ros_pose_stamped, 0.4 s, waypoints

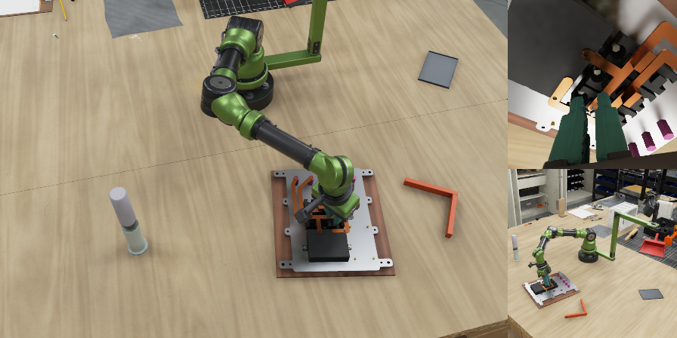R 508 94 68, -12 19 -97, -85 -53 0, 13. Camera 1047 -240 1033, -59 15 -79, 24 97 0
pose: {position: {x: 0.5085, y: 0.0937, z: 0.0677}, orientation: {x: -0.869, y: 0.481, z: 0.101, w: 0.054}}
gripper: {position: 0.0125}

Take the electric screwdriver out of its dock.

pose: {position: {x: 0.4964, y: 0.0337, z: 0.1135}, orientation: {x: -0.867, y: 0.492, z: 0.067, w: 0.037}}
gripper: {position: 0.0475}
